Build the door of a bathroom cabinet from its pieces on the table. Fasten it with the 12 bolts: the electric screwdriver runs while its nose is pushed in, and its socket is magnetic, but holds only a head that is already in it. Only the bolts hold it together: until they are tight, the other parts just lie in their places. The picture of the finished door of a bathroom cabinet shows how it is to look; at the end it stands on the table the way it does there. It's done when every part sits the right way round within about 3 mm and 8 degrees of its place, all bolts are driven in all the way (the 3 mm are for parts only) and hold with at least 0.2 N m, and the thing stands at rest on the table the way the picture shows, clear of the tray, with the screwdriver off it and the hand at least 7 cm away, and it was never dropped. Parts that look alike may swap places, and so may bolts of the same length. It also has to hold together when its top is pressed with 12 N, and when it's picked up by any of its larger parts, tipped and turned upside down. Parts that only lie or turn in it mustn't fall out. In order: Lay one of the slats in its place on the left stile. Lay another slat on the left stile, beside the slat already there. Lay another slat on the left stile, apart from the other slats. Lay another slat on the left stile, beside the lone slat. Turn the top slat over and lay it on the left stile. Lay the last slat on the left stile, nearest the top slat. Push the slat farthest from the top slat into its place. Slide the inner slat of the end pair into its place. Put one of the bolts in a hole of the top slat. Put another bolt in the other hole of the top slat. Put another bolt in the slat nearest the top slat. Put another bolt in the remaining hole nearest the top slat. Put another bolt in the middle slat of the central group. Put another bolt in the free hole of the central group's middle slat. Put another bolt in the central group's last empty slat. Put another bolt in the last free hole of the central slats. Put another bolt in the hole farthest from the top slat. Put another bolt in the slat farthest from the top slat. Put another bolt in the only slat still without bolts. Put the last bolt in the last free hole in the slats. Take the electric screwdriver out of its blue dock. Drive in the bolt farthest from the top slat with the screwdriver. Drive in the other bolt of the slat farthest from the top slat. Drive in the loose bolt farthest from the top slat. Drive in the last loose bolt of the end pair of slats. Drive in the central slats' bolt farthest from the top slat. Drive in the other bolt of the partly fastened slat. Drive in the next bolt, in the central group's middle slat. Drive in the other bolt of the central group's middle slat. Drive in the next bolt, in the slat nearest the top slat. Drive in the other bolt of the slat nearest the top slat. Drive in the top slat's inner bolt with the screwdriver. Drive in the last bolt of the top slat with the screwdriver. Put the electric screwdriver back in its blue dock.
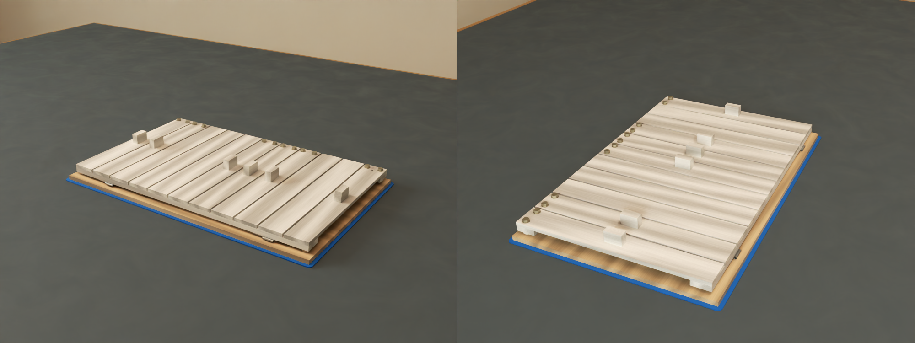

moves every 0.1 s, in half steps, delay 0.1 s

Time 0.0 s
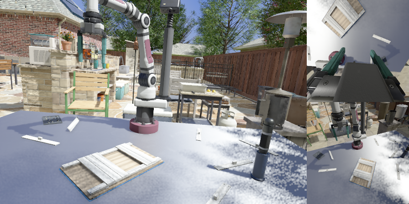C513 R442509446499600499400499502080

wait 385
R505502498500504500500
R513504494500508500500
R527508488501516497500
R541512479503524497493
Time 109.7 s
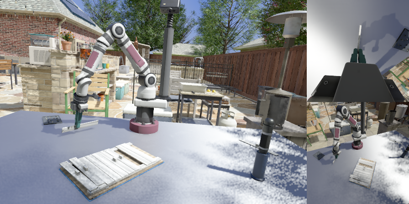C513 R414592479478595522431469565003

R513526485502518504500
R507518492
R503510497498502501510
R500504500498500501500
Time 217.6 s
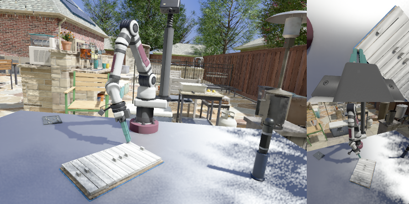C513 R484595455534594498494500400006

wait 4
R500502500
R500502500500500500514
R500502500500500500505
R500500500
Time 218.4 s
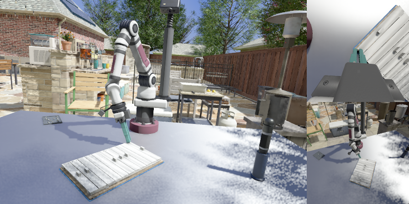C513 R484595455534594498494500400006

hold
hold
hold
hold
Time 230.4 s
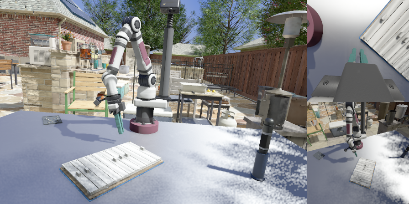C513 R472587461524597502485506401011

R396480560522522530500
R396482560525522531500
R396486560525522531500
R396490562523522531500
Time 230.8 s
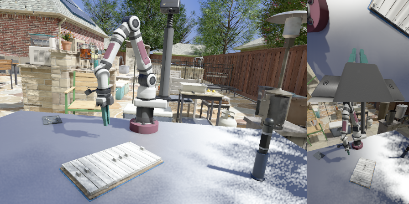C513 R451583473507599513468515406011

R396492562523522531500
R396494562525522531500
R396496560525524531500
R395496563523522531500
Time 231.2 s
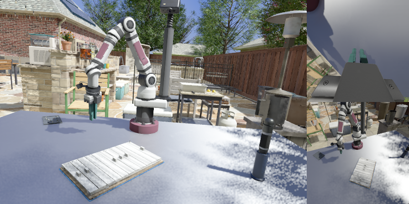C513 R430581486492596528451520415011

R397500564523522531500
R397504564523522531500
R398508561523522531500
R398510561522522530500
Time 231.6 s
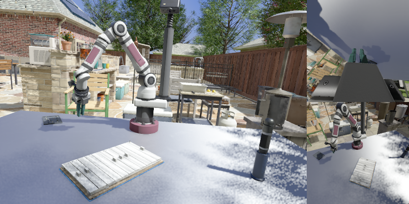C513 R409581498480588544434521428011

R398512561522522530500
R400516561522520530500
R402518560523520531500
R404520559520520530500
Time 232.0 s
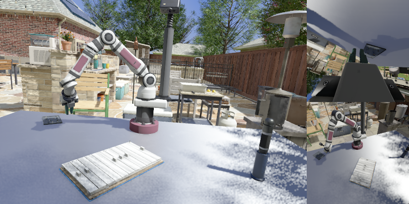C513 R389584511473576560420517443011

R405524556520520530500
R407528555521520528500
R417530550519516527500
R435532540514512522500
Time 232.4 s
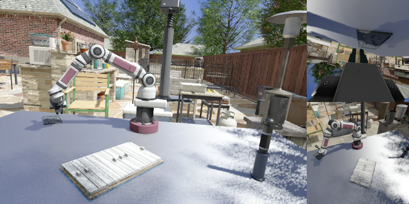C513 R369589522471561574410508458011

R457528526511508515500
R476522515506504508500
R489512505502500505500
R496506502
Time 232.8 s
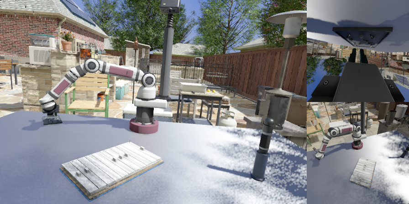C513 R359594529471552580406501465011

hold
hold
hold
hold
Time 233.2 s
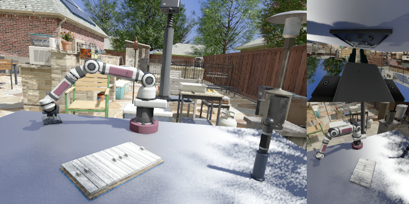C513 R359595529470551580406500465011

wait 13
R500502500
R500508500
R499512498
R499514498
R499510498
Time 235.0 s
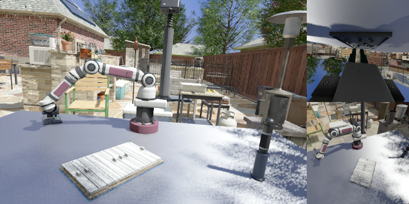C513 R359596529470551580406500465011

R496504495
R491500495
R490500493
R492500497
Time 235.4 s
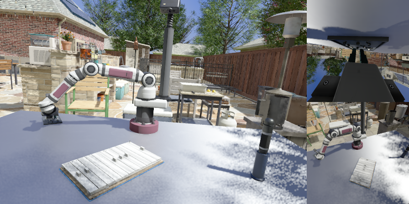C513 R358597528470551580406500465011

R497500497
R498498501500496500500
R500498500500488500500
R503496501500482500500
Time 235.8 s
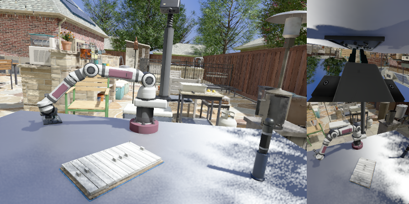C513 R357597528469551580407500464011

R504496500500480500500
R504498500500486500500
hold
hold
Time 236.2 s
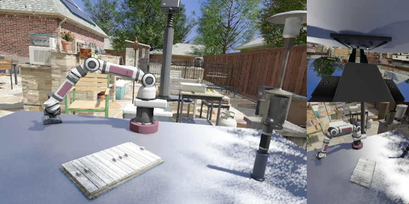C513 R358597528459551576412500452011

hold
hold
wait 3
R500500500500498500500
R498502501
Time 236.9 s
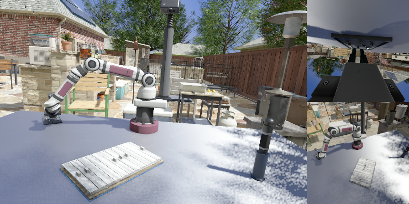C513 R358597528459551576412500453011

R499504503500496500500
R499508503
R499510503
R498510501500498500500
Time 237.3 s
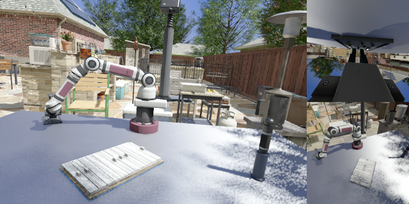C513 R358598528458551575413500451011

hold
R500502500
hold
hold
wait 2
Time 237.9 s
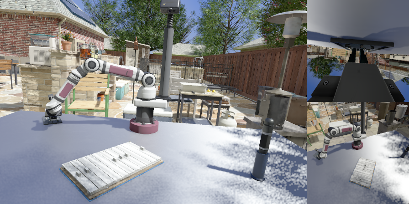C513 R357599528457551575414500450011

hold
R500502500499500498489
hold
hold
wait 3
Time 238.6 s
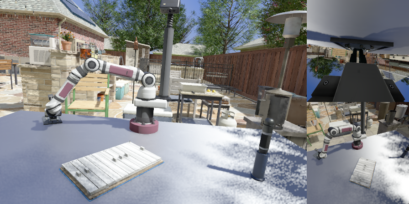C513 R357599528457551574414500450006

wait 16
R503500501
R503496501
R504488498
R510480493498498496500
R525474482495496494500
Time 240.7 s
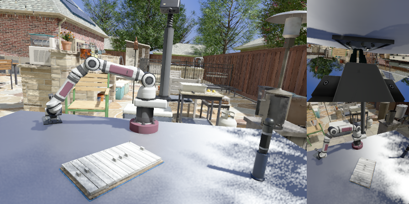C513 R358597528457552574414501450006

R540470473492492488500
R561468461489488481500
R577468452487486475500
R587470445483486472500
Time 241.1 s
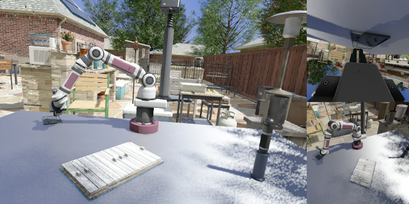C513 R368591521457560567418505443006

R589474444483484472500
R590478442482484471500
R592480441482484471500
R594482440482484471500
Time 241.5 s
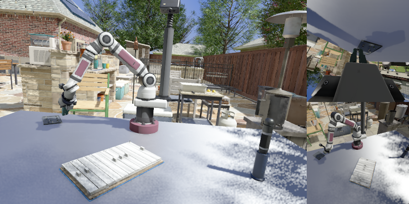C513 R386586510462574555427512432006

R595486439482482471500
R595488439482482469500
R597490438482482469500
R597492438482482469500
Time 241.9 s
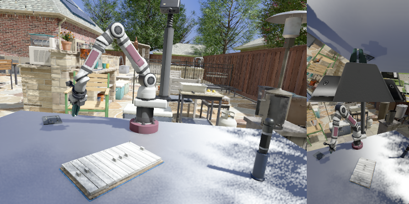C513 R405582497471587541440516422006

R598496440482482469500
R597498438482482469500
R598502436482482469500
R598504436482482469500
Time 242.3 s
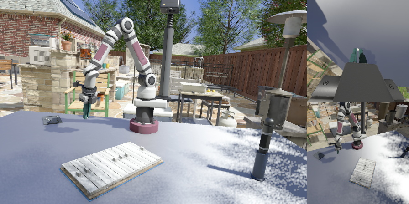C513 R425581485484595527454517413006

R599506438479480468500
R599508438479480468500
R599512438479482468500
R600514439482482469500
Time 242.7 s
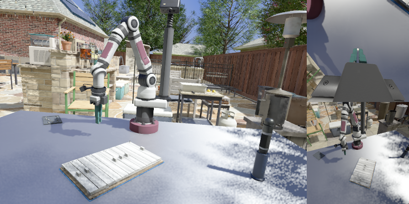C513 R445582473500599514469513406006

R600514439480480470500
R600516439480480470500
R598520440480482470500
R590524446482484471500
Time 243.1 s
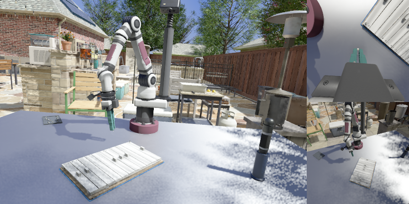C513 R465585461518598504484507401006

R576524455484486474500
R557524466487490482500
R537524475490494487500
R520520486
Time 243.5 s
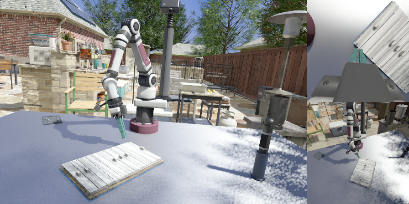C513 R480591453532595498494500400006

R508514494497498497500
hold
hold
hold
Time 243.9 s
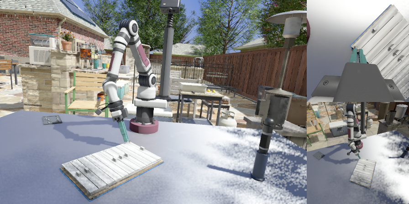C513 R481593452534594496495498400006

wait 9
R500502500
R497506499
R497508499
R500508500
R500506500
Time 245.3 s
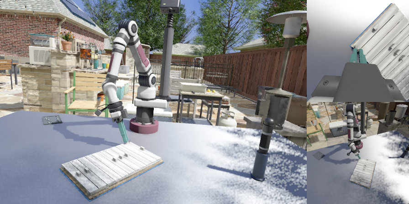C513 R481594452534594496495498400006

hold
hold
hold
hold
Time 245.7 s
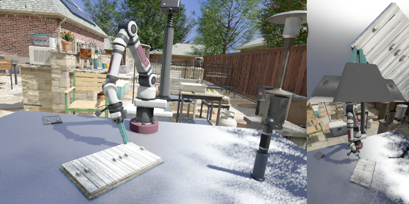C513 R481595452534594496495498400006

hold
R500502500
R500504500500500500514
R500502500500500500505
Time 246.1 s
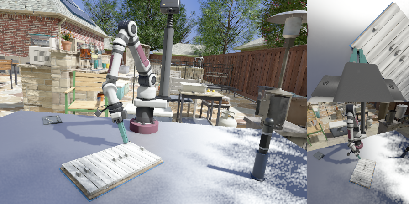C513 R481595452534594496495498400006

hold
R500500500
hold
hold
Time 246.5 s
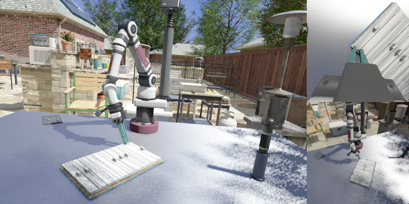C513 R481595452534594496495498400011

hold
hold
hold
hold
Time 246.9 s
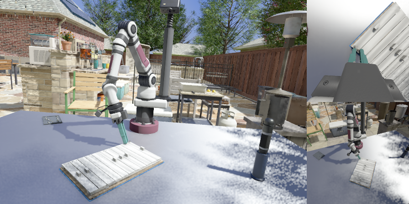C513 R481595452534594496495498400011

hold
hold
hold
hold
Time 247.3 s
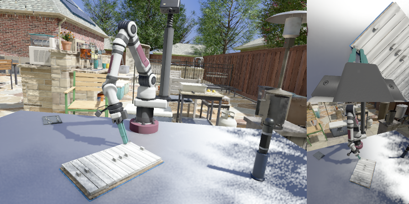C513 R481595452534594496495498400011

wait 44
R500498500
R500494500
R498486501
R491480504500502500500
R477474513501506502500
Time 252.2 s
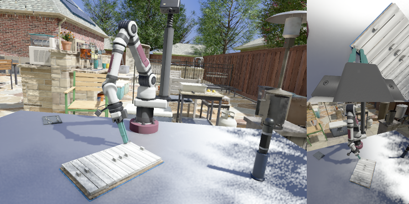C513 R481594452534594496495498400011

R461470524503510503506
R440468536504514505500
R421470544504516505514
R413474550505518506500
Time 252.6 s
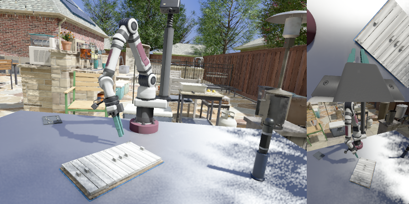C513 R473588456532594495488499401017

R408478555506520508508
R405482556506522508500
R402486555508522507507
R402488555509520509500
